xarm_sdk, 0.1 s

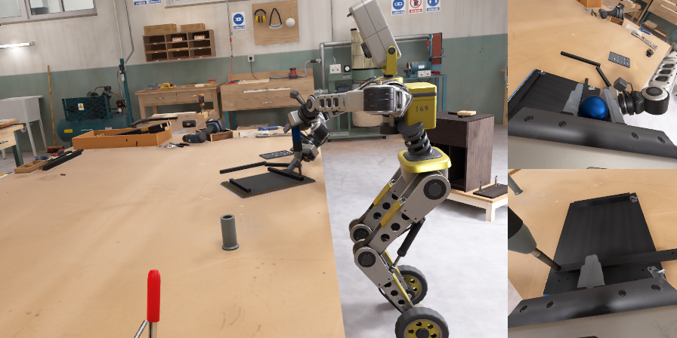R 442 103 42, 59 57 -58, 69 -72 0, 0. L 430 134 211, 51 -69 -52, -79 -62 3, 34. Base. Camera 317 1846 521, 15 -95 -26, -99 -13 -8
right.set_servo_cartesian([441.7, 102.6, 41.8, 179.6, -54.7, 44.4])
right.set_gripper_position(0)
left.set_servo_cartesian([429.5, 134.0, 211.0, 176.2, -58.8, -48.7])
left.set_gripper_position(264)
base.move(0.0, 0.0, 0.0)

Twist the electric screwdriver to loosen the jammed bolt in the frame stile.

right.set_servo_cartesian([434.6, 112.6, 47.6, 179.3, -53.7, 50.2])
left.set_servo_cartesian([430.2, 134.4, 211.3, 179.3, -58.9, -51.4])
left.set_gripper_position(1)
